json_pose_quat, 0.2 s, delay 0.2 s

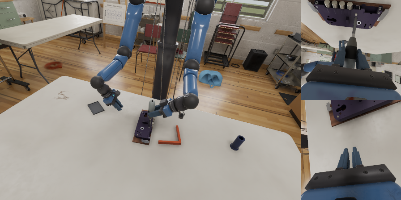R 539 -141 67, -20 47 -86, 98 10 -18, 14. L 599 88 166, 0 -79 -62, 100 0 0, 34. Base. Camera 1161 206 724, -75 -18 -64, -30 95 8
{"right": {"position": [0.539, -0.141, 0.067], "rotation": [0.243, -0.663, -0.701, -0.103], "gripper": 0.014}, "left": {"position": [0.599, 0.088, 0.166], "rotation": [0.308, 0.636, 0.636, -0.309], "gripper": 0.034}, "base": [0.000, 0.000, 0.000]}

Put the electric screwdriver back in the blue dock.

{"right": {"rotation": [0.243, -0.663, -0.701, -0.104]}, "left": {"position": [0.599, 0.087, 0.189], "rotation": [0.311, 0.636, 0.635, -0.309], "gripper": 0.024}}
